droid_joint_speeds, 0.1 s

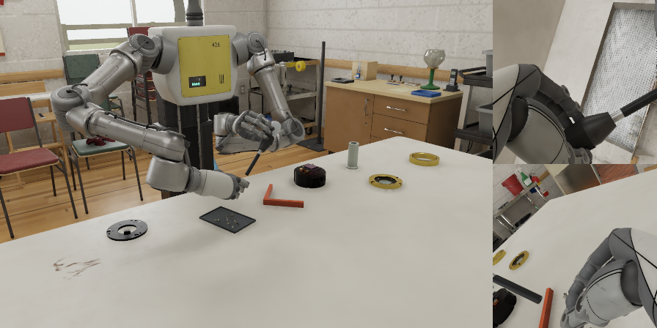R joints 48 60 -57 86 143 -47 -4, 608 -182 147, -48 78 -41, 87 48 -10, 0, tips 19 45 122, 20 56 123, 7 48 68, -11 47 60. L joints 30 12 -71 106 -67 -82 43, 552 -41 238, 88 35 -32, -47 49 -73, 27, tips 15 -28 134, 25 -70 135, 7 -71 135, -11 -71 131. Torso joints 734. Base. Camera 1480 -739 583, -78 52 -35, 56 83 -2

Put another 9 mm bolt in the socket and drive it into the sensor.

[0.00, 0.00, 0.00, 0.00, 0.00, 0.00, 0.00, 1.00, 0.000, 0.000, 0.000, 0.000, 0.000, 0.000, 0.000, 0.000, 0.000, 0.000, 0.000, 0.000, 0.02, -0.09, 0.04, -0.03, 0.04, -0.08, -0.12, 0.88, 0.000, 0.000, 0.000, 0.000, 0.000, 0.000, 0.000, 0.000, 0.000, 0.000, 0.000, 0.000, 0.000, 0.000, 0.000, 0.00]
